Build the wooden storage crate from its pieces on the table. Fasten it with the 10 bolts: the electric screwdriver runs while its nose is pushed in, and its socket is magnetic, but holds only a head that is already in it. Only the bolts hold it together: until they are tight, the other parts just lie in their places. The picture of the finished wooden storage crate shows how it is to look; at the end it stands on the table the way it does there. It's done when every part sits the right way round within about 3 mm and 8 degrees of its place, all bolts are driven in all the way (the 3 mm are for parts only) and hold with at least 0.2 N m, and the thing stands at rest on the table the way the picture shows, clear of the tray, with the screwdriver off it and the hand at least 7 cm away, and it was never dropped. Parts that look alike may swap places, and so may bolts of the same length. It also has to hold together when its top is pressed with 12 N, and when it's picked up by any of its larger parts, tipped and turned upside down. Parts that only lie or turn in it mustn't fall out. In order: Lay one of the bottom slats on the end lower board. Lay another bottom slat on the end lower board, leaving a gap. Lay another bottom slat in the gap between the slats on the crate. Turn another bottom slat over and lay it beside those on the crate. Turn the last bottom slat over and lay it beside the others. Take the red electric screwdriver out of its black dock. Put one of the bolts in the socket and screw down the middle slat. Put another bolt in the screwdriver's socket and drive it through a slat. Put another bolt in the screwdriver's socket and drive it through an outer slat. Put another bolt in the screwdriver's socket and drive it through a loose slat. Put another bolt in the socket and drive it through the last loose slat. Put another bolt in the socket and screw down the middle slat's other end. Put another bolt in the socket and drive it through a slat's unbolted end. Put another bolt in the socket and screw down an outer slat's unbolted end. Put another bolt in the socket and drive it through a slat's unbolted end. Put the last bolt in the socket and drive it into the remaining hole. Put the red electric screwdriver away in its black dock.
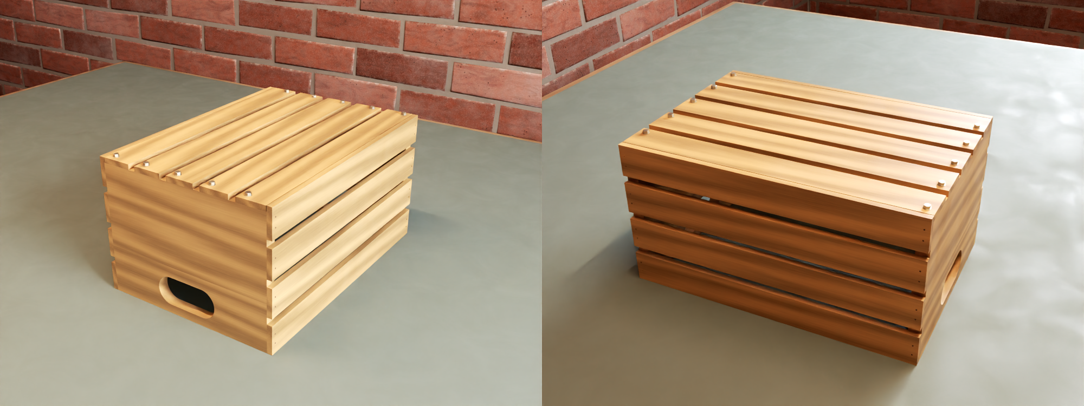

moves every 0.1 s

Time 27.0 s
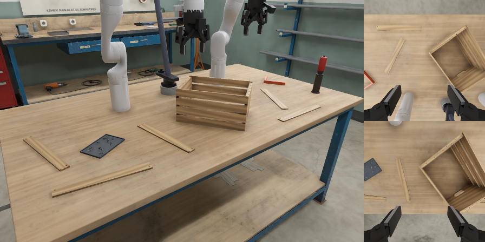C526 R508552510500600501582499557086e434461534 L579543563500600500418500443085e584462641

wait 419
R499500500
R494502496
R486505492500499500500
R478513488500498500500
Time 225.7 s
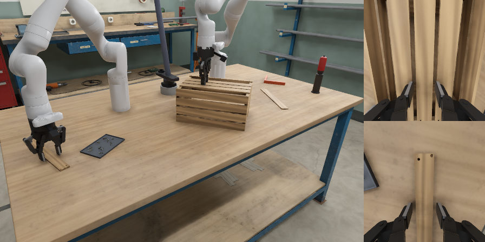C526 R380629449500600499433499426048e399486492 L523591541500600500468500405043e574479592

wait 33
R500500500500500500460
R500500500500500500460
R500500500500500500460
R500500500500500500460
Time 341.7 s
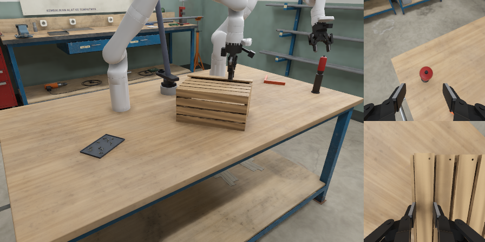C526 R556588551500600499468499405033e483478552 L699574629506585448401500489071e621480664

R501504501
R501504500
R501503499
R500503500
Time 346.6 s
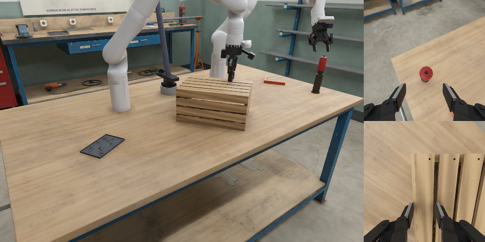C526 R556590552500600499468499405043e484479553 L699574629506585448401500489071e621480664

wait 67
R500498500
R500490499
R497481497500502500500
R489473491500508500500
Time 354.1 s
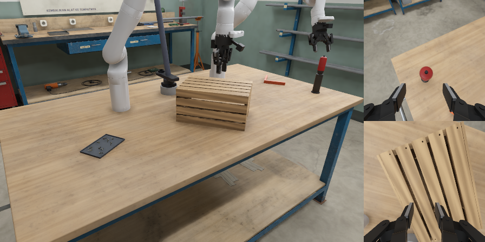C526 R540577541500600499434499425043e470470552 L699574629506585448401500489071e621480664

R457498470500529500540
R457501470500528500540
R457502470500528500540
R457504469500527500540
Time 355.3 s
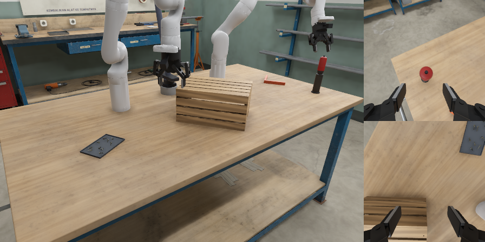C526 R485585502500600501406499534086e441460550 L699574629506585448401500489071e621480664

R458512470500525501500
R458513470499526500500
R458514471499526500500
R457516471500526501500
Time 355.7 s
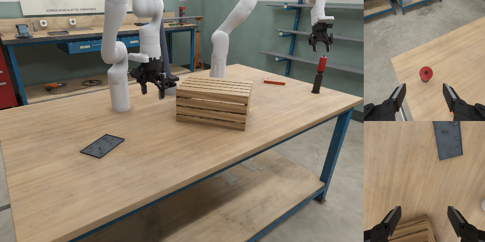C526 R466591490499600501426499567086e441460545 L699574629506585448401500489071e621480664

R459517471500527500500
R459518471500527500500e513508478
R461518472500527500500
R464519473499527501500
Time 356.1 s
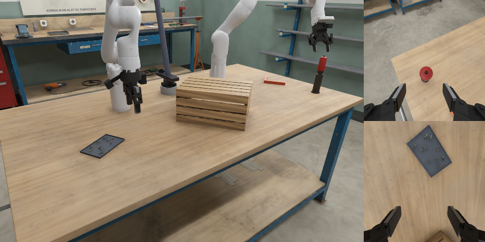C526 R449599478500600501458499591086e446463535 L699574629506585448401500489071e621480664

R468519476499525501500
R472520480499521500500
R477519483500517500500
R483519487500512500500
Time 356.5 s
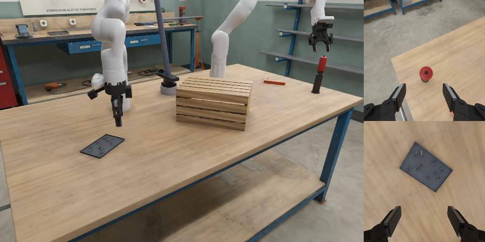C526 R438607470499600502486498599086e449469522 L699574629506585448401500489071e621480664

R488517491499508500500
R493514496
R497510498500501500500
R499506499500500500500
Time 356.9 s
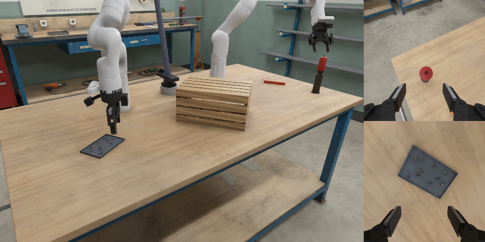C526 R435613468499600502492498600086e450472516 L699574629506585448401500489071e621480664

hold
hold
hold
hold
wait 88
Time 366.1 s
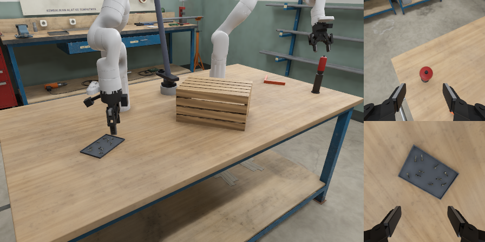C526 R435613468500600501492499600086e450472515 L699574629506585448401500489071e621480664

R498501501500509500500e507503500 L500503498
R495503501500526500500e525510498 L499509494
R492505501500537500500e535516496 L497514490
R492506500500539500500 L497515489
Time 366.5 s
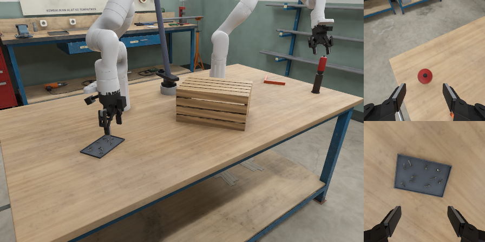C526 R433614468500600501531499595086e458476515 L698578627506585448401500489071e621480663

R493507500500536500460 L498515489
R494508501500534500460 L500515490
R494508500500534500460 L501514491
R494508500500534500460 L502513492
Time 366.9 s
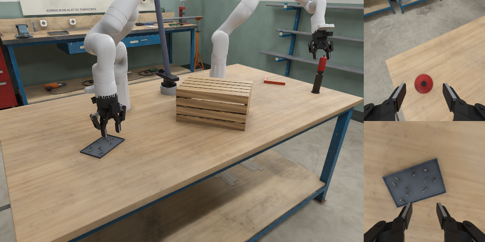C526 R431617469501600501570499571050e465481511 L698584623506585448401500489071e623481662

R494508500500534500461 L502513492
R495508501500533500500 L501513493
R496508501500527500500 L501509495
R498504501500514500500 L500505497
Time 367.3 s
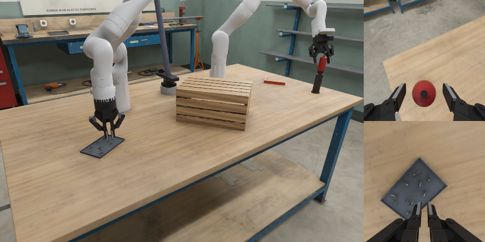C526 R429621469501600501596499529011e470487508 L698589620506585448401500489071e625483660

R499501500
hold
hold
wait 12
L500500500500500500460
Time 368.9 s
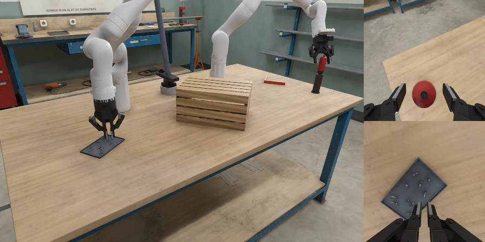C526 R429621469501600501596499529011e470487507 L699589620506585448401500489071e625483660

L500500500500500500460
L500500500500500500460
L500500500500500500460
L500500500500500500490
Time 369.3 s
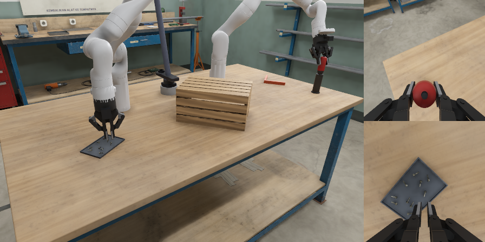C526 R429621469501600501596499529011e470487507 L699589620506585448401500489037e625483660

L500500500500500500490
L500500500500500500490
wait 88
R500501501500500500504
R500502502
R499504503
R499505504
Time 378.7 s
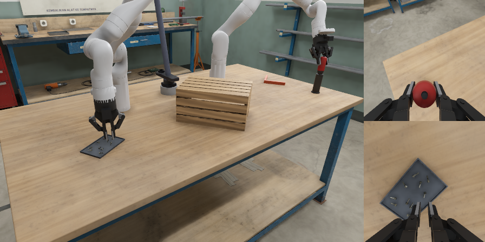C526 R429622469501600501596499529015e470487507 L699589620506585448401500489037e625483660

R499505504
R499504503
R499504503
R499504504
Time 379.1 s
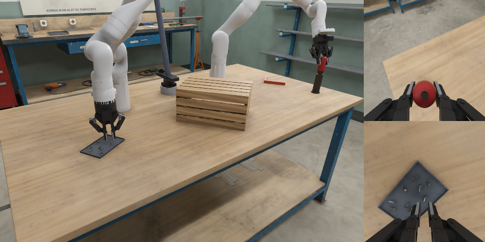C526 R428623471501600501596499529015e470488506 L699589620506585448401500489037e625483660

R499504504
R499504503
R500505503
R499505503
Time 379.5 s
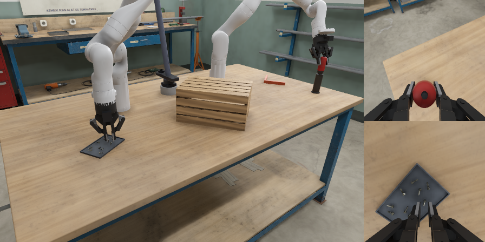C526 R428625472501600501596499529015e469488505 L699589620506585448401500489037e625483660

R500505503
R500504501
R501505500
R500505499
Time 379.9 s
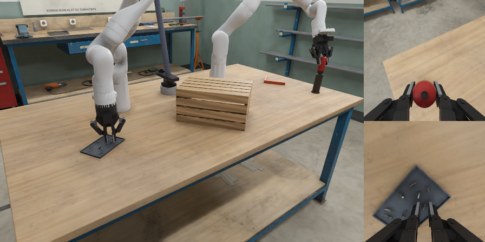C526 R428628473501600501596499529015e469489504 L699589620506585448401500489037e625483660

R500505500
R499505500
hold
R500500500
hold
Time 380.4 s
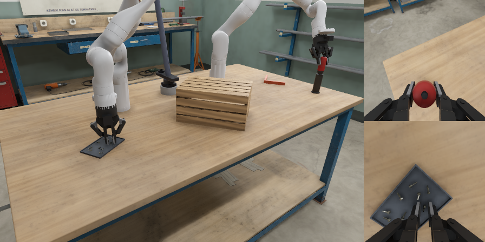C526 R428629473501600501596499529015e469490503 L699589620506585448401500489037e625483660

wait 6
R500500500500500500493
R500500500500500500493
R500500500500500500493
R500500500500500500494
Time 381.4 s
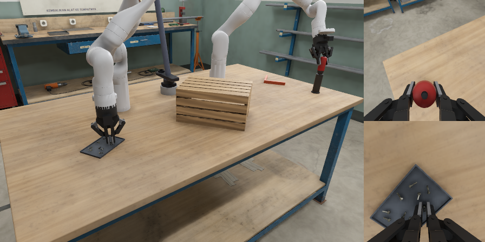C526 R428629473501600501596499529007e469490503 L699589620506585448401500489037e625483660

hold
hold
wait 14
R500496500
R500493501
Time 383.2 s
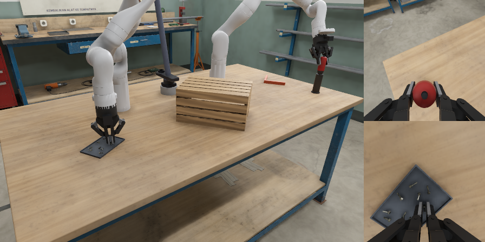C526 R428628473501600501596499529006e469489503 L699589620506585448401500489037e625483660

R502494503
R503498505
R503502503
R501505501
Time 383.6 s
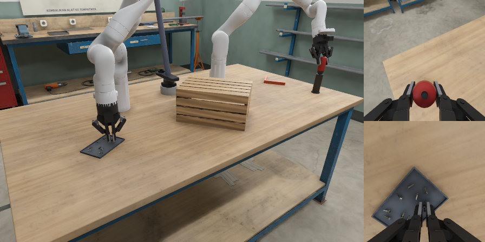C526 R429627474501600501596499529006e470488505 L699589620506585448401500489037e625483660

R500506501
R500503501500501499515
R500501501500500499507
R500500500500500500500
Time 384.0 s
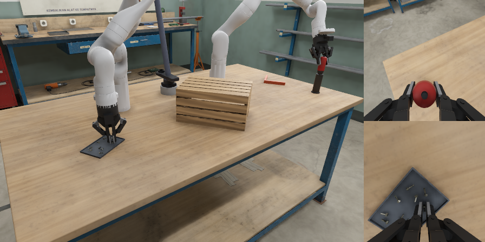C526 R429629475501600501596498529012e469489504 L699589620506585448401500489037e625483660

R500500500
hold
hold
hold
R500496500
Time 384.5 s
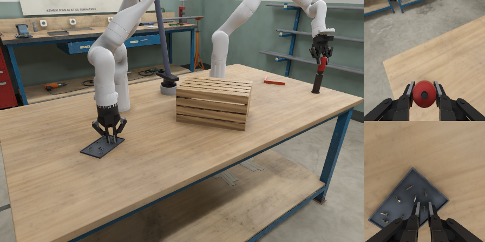C526 R429629475501600501596499528013e469489504 L699589620506585448401500489037e625483660

R500492499500500500503
R502487495500499500503
R503485491500499500503
R504484488500499500497
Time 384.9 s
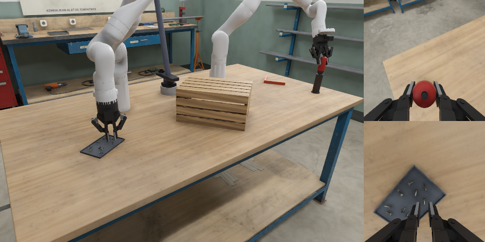C526 R429625473501600501596499529017e470487507 L699589620506585448401500489037e625483660

R503485488500499500500
R502490492
hold
hold
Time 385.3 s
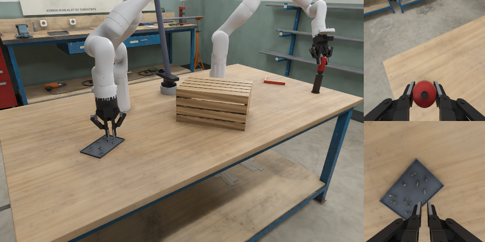C526 R430619470501600501595499530011e470486509 L699589620506585448401500489037e625483660

hold
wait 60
R500501501500499500500
R500503502
R500504503500499500500
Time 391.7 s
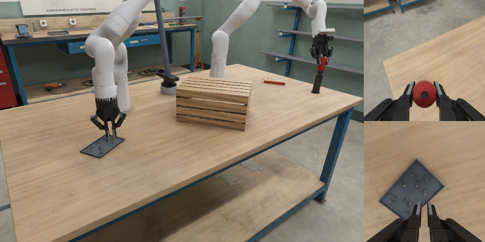C526 R430620470501600501595499531011e470486509 L699589620506585448401500489037e625483660

R499505503500499500500
R499505504500499500500
R499505504500499500500
R499505504500498500500
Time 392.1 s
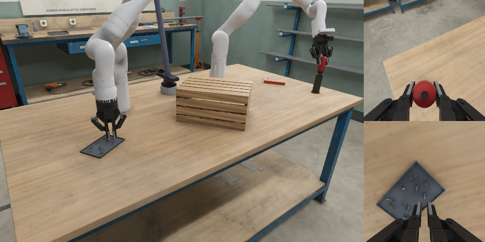C526 R430622471501600501595499532011e470486508 L699589620506585448401500489037e625483660

R499505503
R499504503500499500500
R499504503500499500500
R499504503500499500500
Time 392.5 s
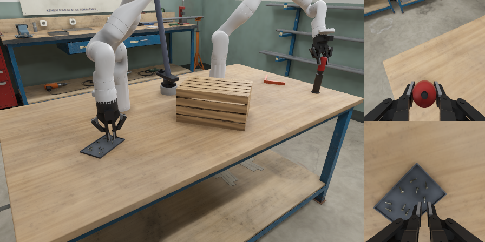C526 R429624473501600501594499534011e469486507 L699589620506585448401500489037e625483660

R500505503500498500500
R500504504
R499504504500499500500
R499504501
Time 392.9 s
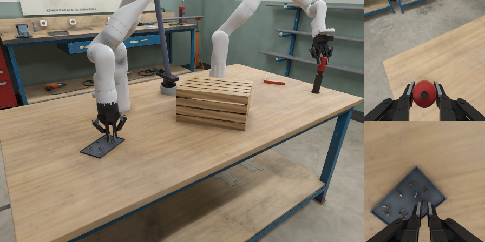C526 R429626474501600501593499536011e468487506 L699589620506585448401500489037e625483660

R500505500
R500506500
R500505500
R500505500
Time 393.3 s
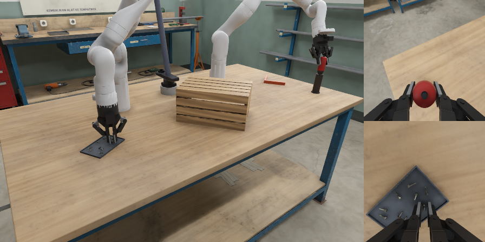C526 R429628474501600501593499537011e468488504 L699589620506585448401500489037e625483660

R500505500
R500500500
hold
hold
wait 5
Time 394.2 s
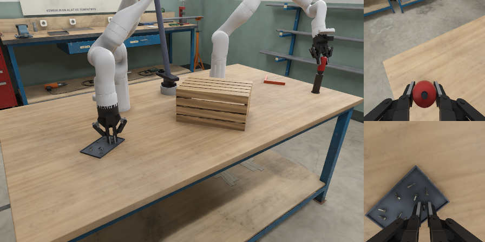C526 R429629474501600501593499537011e468488504 L699589620506585448401500489037e625483660

R500500500500500500489
hold
hold
hold
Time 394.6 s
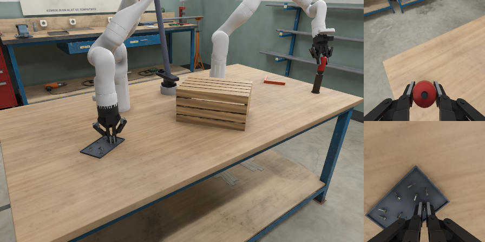C526 R429629474501600501593499537006e468488504 L699589620506585448401500489037e625483660

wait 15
R500498500
R500494500
R498494498
R495497494
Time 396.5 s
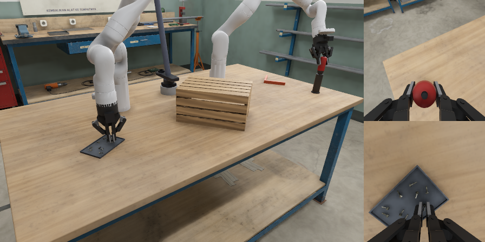C526 R429627474501600501593499537006e468487505 L699589620506585448401500489037e625483660

R493500492
R493500491
R495502494
R498505497
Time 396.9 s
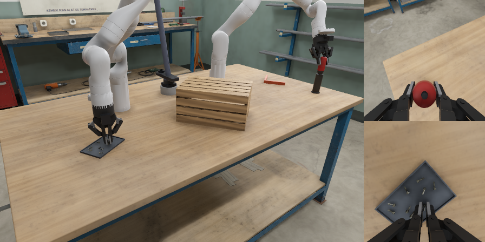C526 R426627471501600501593498537006e467489502 L699589620506585448401500489037e625483660

R500506500
R500504500500500500515
R500502500500500500507
R500501500
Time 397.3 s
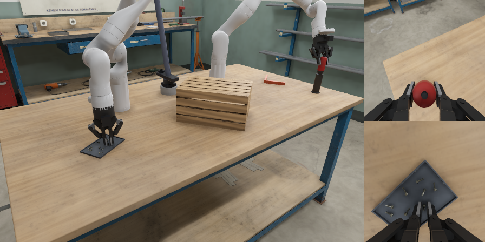C526 R426629471501600501593498537021e467490501 L699589620506585448401500489037e625483660

hold
hold
hold
hold
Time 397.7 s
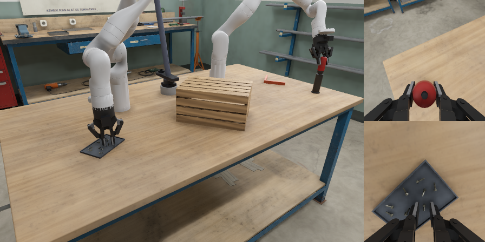C526 R426629471501600501593499537020e467490501 L699589620506585448401500489037e625483660

hold
hold
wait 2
R500498500
R500494499500500500503
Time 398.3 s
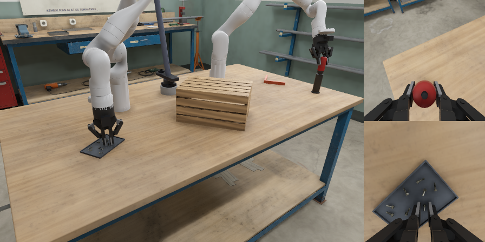C526 R426629471501600501593499537013e467490501 L699589620506585448401500489037e625483660

R502488495500500500503
R503485492500500500503
R504484490500500500503
R503485488500500500495
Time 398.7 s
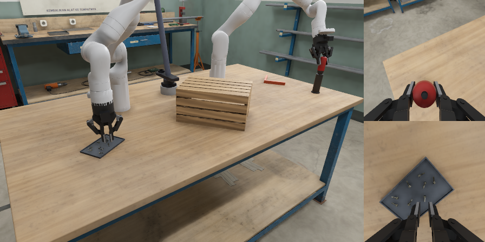C526 R427623468501600501593499537017e468487505 L699589620506585448401500489037e625483660

R503489492
hold
hold
hold
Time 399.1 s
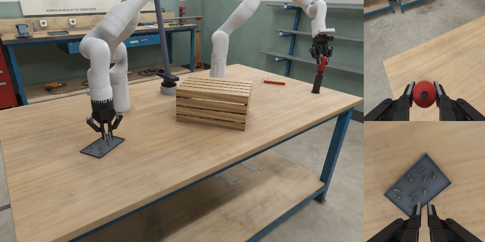C526 R428620466501600501593499537011e468487506 L699589620506585448401500489037e625483660

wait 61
R500500500500500500504
R500502501
R499504503
R498505505
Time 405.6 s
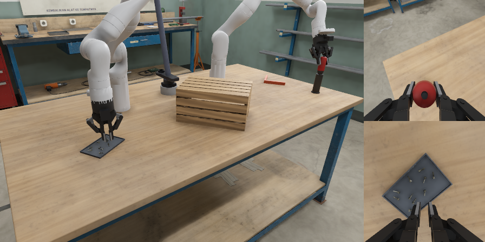C526 R427621467501600501593499537015e468487505 L699589620506585448401500489037e625483660

R498505504
R499505504
R499505504
R499504504
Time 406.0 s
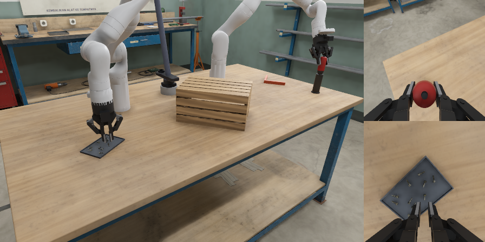C526 R427623468501600501593499537015e467487504 L699589620506585448401500489037e625483660

R499504504
R499504504
R499505504
R499504503
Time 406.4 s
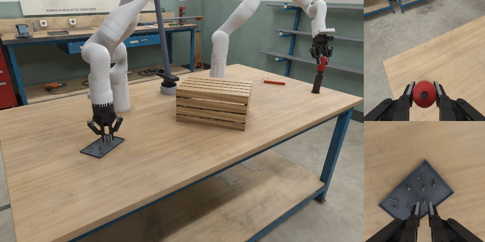C526 R427625470501600501593498537015e467488504 L699589620506585448401500489037e625483660

R499504503
R499504503
R499505503
R499505501
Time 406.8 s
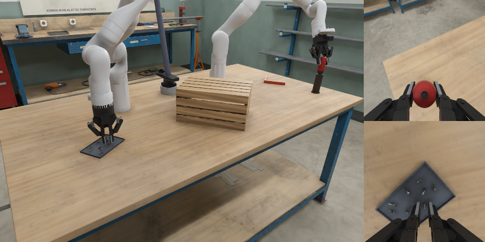C526 R426627471501600501593498537015e466488502 L699589620506585448401500489037e625483660

R500505500
R500505500
R500505500
R500505500
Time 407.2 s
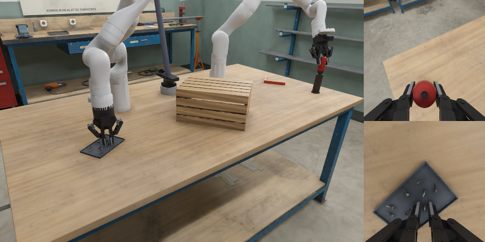C526 R426629471501600501593499537015e466489501 L699589620506585448401500489037e625483660

R500500500
hold
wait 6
R501500500500500500485
hold
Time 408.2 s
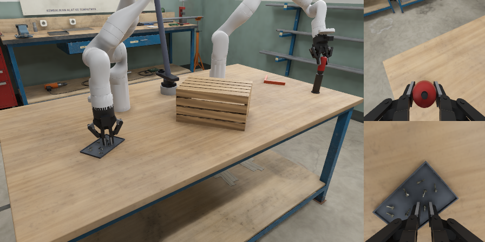C526 R426629471501600501593499537015e466489501 L699589620506585448401500489037e625483660

hold
hold
hold
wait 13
R500498500
